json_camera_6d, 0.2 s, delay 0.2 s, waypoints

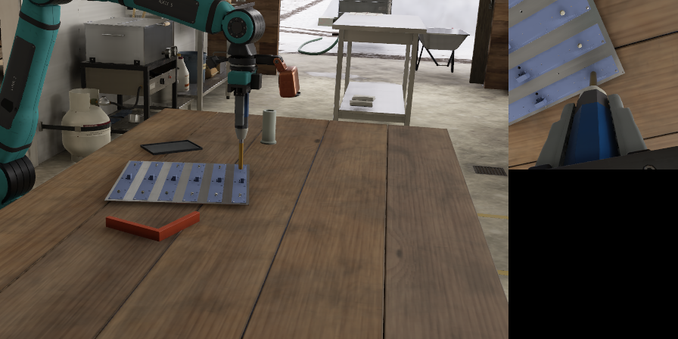R -31 -124 1689, -3 96 28, 22 -26 94, 31. Base. Camera 502, 3 -96 -29
{"arm": {"position": [-0.031, -0.124, 1.689], "rotation": [-0.975, -0.091, 0.205, 0.222, -0.265, 0.938], "gripper": 0.031}, "base": [0.000, 0.000, 0.000]}

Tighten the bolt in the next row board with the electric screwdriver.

{"arm": {"position": [-0.031, -0.127, 1.684], "rotation": [-0.974, -0.097, 0.203, 0.223, -0.298, 0.928], "gripper": 0.000}, "base": [0.000, -0.001, 0.000]}
